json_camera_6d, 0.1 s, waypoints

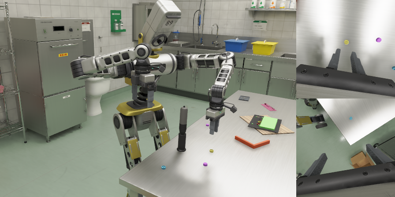R -25 9 1110, -2 95 31, 55 28 -79, 110. L 332 163 1333, -2 95 32, -66 23 -71, 30. Base. Camera 1443, 2 -95 -31
{"right": {"position": [-0.025, 0.009, 1.110], "rotation": [0.836, -0.152, 0.527, 0.548, 0.275, -0.790], "gripper": 0.110}, "left": {"position": [0.332, 0.163, 1.333], "rotation": [0.749, 0.221, -0.625, -0.662, 0.227, -0.714], "gripper": 0.030}, "base": [0.000, 0.000, 0.000]}

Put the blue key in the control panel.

{"right": {"position": [-0.025, 0.009, 1.110], "rotation": [0.829, -0.155, 0.538, 0.559, 0.267, -0.785], "gripper": 0.110}, "left": {"position": [0.331, 0.206, 1.348], "rotation": [0.927, 0.135, -0.351, -0.376, 0.289, -0.880], "gripper": 0.030}, "base": [0.000, 0.000, 0.000]}
